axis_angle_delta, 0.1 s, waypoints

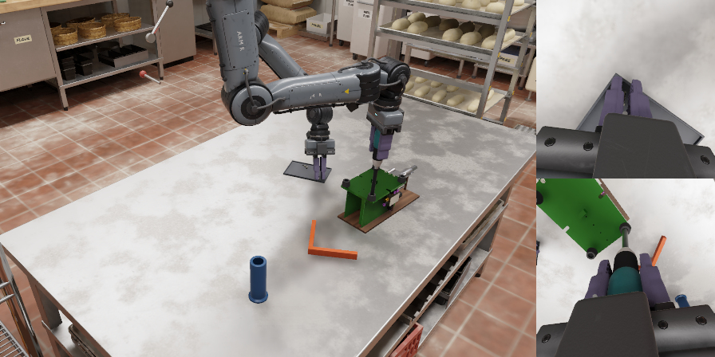R 421 -126 1025, -1 0 -100, 20 -98 0, 34. L 328 152 779, 1 -37 -93, -100 -1 0, 10. Base. Camera 51 -1183 1616, 6 84 -53, 100 -7 1

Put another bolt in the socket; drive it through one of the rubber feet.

right position: -0.2 0.0 -0.3; rotation: 0.55 0.62 -0.56 0.1; gripper: 2.5
left position: -0.1 0.0 0.0; rotation: -0.36 0.44 -0.82 0.1
base: 0.0 0.0 0.0
